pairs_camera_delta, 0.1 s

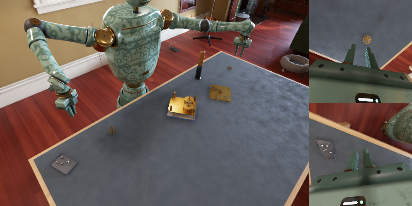R -423 52 995, 0 74 68, 22 -66 72, 14. L 632 -366 1450, 0 74 67, -87 -33 36, 28. Base. Camera 866, 0 -74 -68

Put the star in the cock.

R: position x=+0 y=+0 z=+0 rotation rx=-0.3 ry=-0.5 rz=+0.0 | L: position x=-14 y=+19 z=+36 rotation rx=-0.2 ry=-0.2 rz=+0.2 | base forward=+0 left=+0 turn_left=+0.0
